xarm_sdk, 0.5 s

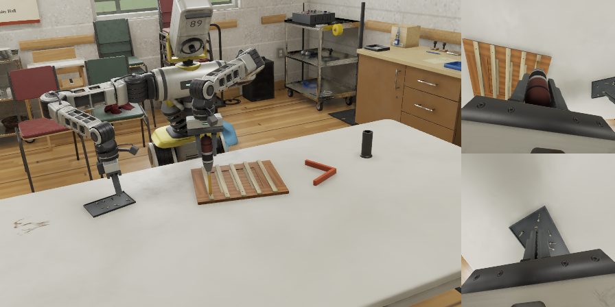R 353 -376 46, 3 9 -100, 100 -7 2, 2. L 483 -97 173, 1 0 -100, -26 -97 -1, 36. Base. Camera 1744 -519 734, -85 34 -39, 39 92 -5
right.set_servo_cartesian([352.5, -375.6, 45.7, 178.7, -5.3, 86.3])
right.set_gripper_position(13)
left.set_servo_cartesian([483.5, -97.3, 173.4, -179.7, -0.3, -15.0])
left.set_gripper_position(280)
base.move(0.0, 0.0, 0.0)

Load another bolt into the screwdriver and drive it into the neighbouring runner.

right.set_servo_cartesian([363.0, -248.3, 48.6, 176.4, -22.1, 80.3])
right.set_gripper_position(1)
left.set_servo_cartesian([483.1, -96.4, 169.4, -179.7, -0.3, -15.0])
left.set_gripper_position(0)
base.move(-0.1, 0.0, 0.0)
